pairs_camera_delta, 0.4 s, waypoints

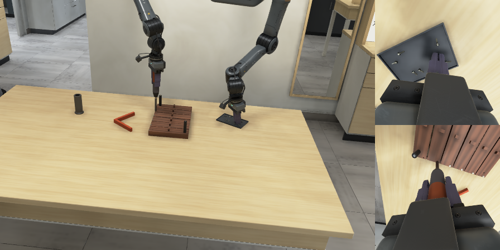R -163 -216 1843, -5 87 48, 40 46 -79, 34. L 263 -19 1890, 13 83 55, 39 47 -80, 2. Base. Camera 893, 6 -88 -48

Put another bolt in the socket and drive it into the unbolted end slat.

R: position x=+1 y=+2 z=+2 rotation rx=-0.2 ry=-0.1 rz=+0.2 grip=-34 | L: position x=+0 y=+0 z=+1 rotation rx=+0.1 ry=+0.0 rz=-0.1 grip=-2
